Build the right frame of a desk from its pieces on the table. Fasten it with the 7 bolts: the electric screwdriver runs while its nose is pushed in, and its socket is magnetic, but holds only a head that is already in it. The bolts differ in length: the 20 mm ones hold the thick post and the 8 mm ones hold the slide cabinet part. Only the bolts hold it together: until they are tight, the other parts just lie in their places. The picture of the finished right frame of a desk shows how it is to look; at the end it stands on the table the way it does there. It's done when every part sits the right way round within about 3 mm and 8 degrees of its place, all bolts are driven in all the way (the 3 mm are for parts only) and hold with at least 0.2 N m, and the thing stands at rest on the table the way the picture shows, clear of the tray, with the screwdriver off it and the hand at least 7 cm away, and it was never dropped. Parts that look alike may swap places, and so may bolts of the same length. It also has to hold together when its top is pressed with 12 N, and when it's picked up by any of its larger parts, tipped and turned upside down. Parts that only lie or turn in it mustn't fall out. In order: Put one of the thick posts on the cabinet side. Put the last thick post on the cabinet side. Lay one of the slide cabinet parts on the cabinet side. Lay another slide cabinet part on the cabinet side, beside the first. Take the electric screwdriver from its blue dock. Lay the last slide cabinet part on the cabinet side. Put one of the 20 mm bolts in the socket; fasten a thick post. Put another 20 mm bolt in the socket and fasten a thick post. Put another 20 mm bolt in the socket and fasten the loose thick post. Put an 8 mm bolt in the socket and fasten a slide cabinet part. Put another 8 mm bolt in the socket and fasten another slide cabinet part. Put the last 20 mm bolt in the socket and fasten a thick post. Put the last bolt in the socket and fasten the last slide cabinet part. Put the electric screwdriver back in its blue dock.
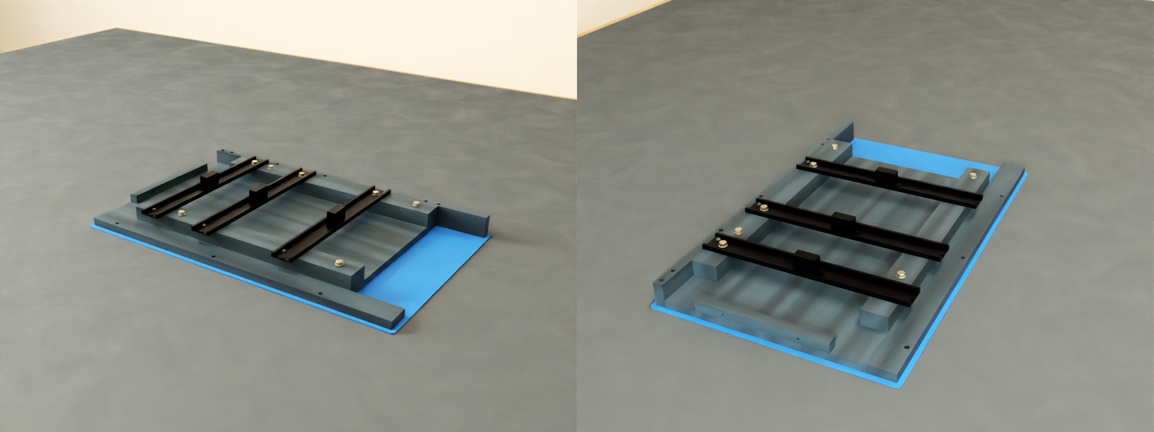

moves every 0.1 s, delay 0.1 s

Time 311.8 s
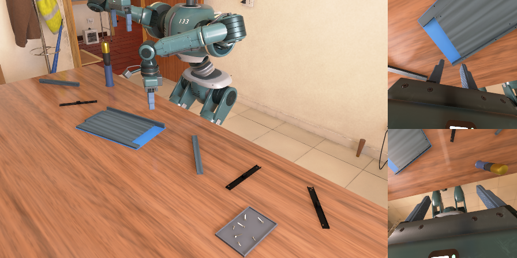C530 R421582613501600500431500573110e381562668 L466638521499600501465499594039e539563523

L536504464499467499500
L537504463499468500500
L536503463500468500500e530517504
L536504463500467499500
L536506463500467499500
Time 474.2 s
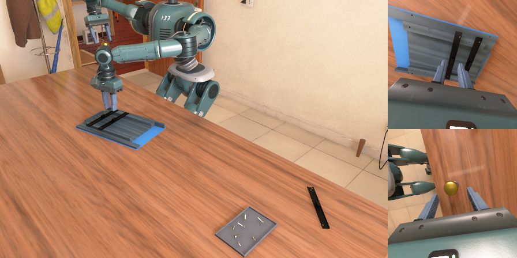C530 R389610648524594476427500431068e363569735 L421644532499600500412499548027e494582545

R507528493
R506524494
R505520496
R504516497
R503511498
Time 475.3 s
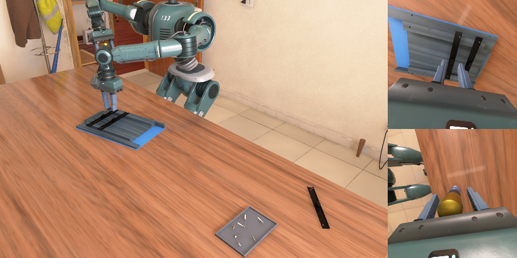C530 R393625645524594476427500431068e360572731 L421644532499600500412499548027e494582545

R500500500500500500460
R500500500500500500460
R500500500500500500460
R500500500500500500461
hold
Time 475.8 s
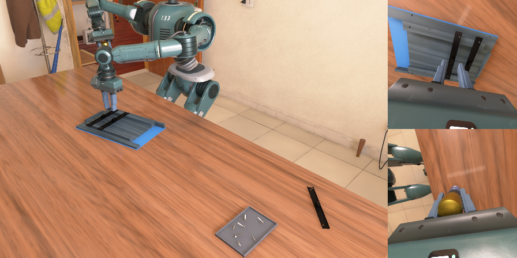C530 R393625645524594476427500431037e360572731 L421644532499600500412499548027e494582545

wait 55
R499499500
R499497500
R499492500e502494502
R499483501
R500473501
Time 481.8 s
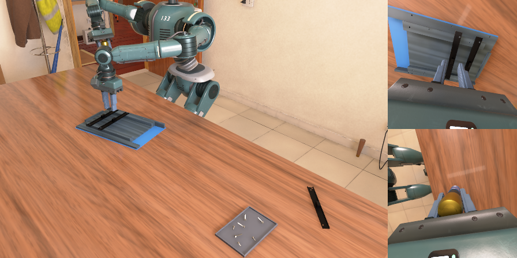C530 R393622645524594476427500431037e361570731 L420644532499600500412499548027e494582545

R500467499
R500463498
R500460499
R500459500
R500462500
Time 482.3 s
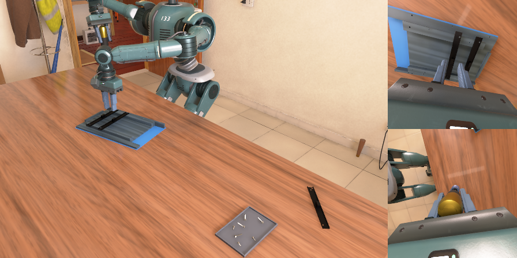C530 R393601645524594476427500431037e362564730 L421644532499600500412499548027e495582545

R499465500
R499475500e503488498
R500484500
R500492500
hold
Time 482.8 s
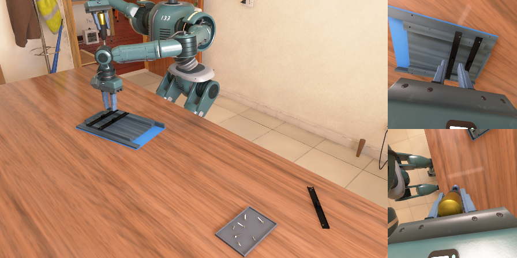C530 R392590645524594476427500431037e363559729 L421644532499600500412499548027e494582545

hold
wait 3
B500502500
B501505500
B502508500
B502511500
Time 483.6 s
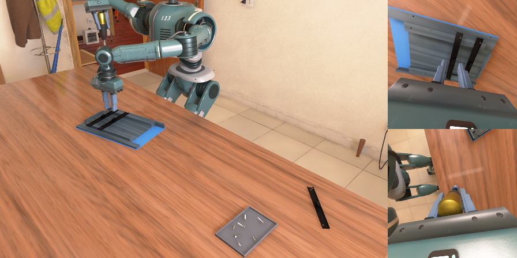C530 R393590643524594475427500431037e364559727 L422644531499600500412499548027e496582544

B502514500
B503517500
B504520500
B504522500
B504524500
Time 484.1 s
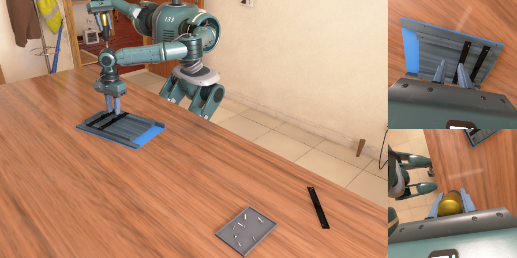C530 R399590634524594475427500431037e370559719 L427644522499600500412499548027e501582535

B505527500
B505529500
B505531500
B506533499
B506534499
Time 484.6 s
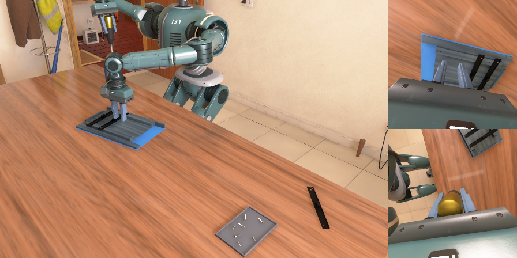C530 R408590621524594475427500431037e379559705 L436644509499600500412499548027e510582521

B506536500
B507537500
B507538500
B507539500
B507539500
